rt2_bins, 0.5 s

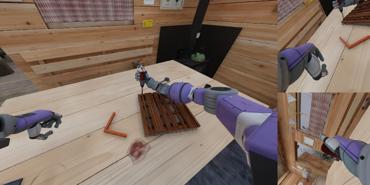R 639 -251 212, 16 93 34, 98 -19 5, 0, tips 68 94 79, 21 47 85, 5 42 79, -12 39 72. L 500 181 144, 0 0 -100, -81 58 0, 4, tips 17 -33 107, 18 -61 108, 7 -43 74, -10 -40 66. Base. Head -28 41. Camera 175 -39 510, 67 -35 -65, -46 -89 0

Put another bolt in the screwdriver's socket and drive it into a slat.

0 128 128 128 128 128 128 255 128 128 128 128 128 128 128 128 128 128 128 128 128 128 128 128 128 128 243 128 128 128 128 128 128 128 128 128 128 128 128 128 128 128 128 128
